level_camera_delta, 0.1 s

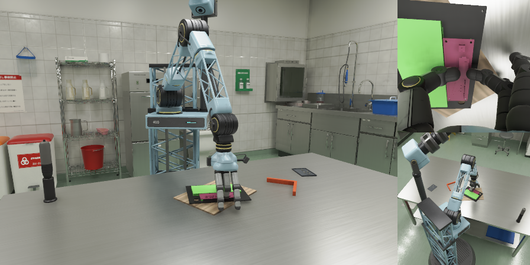R 95 420 972, 0 100 -5, 13 -5 -99, 10, tips 0 -18 158, 30 95 176, 0 15 161, -30 94 177. Base. Camera 444, 0 17 98, 100 0 0

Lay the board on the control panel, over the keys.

R500500500500500500497t500500500i500500500m500499499r500500500 B500500500
